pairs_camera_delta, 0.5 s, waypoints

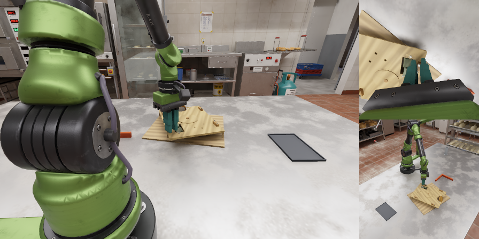R -28 25 549, 1 91 42, -77 28 -57, 12. Camera 314, -1 -90 -43

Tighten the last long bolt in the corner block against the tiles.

position x=+2 y=-3 z=+3 rotation rx=-0.5 ry=-39.9 rz=-18.7 grip=+3
